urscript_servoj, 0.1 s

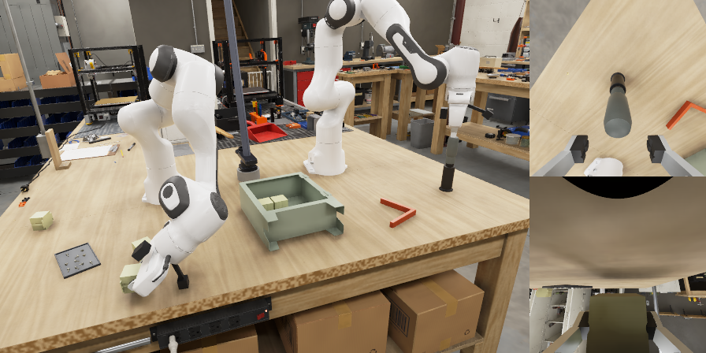R joints 36 48 -35 109 -30 51 -48, 629 -449 49, -16 -77 -62, 98 -20 0, 48. L joints -19 -3 -20 138 -1 45 -174, 431 667 230, 0 0 -100, 70 -71 0, 62. Camera 1413 -332 582, -89 26 -37, 30 95 -5
servoj([0.6209, 0.8435, -0.6076, 1.9031, -0.5298, 0.8949, -0.8374]) # right
rq_move(102) # right
servoj([-0.3399, -0.0530, -0.3512, 2.4158, -0.0232, 0.7770, -3.0321]) # left
rq_move(56) # left

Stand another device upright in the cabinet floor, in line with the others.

servoj([0.5450, 0.7539, -0.5668, 1.9614, -0.4853, 0.7970, -0.9131]) # right
rq_move(134) # right
servoj([-0.3400, -0.0534, -0.3513, 2.4160, -0.0241, 0.7768, -3.0313]) # left
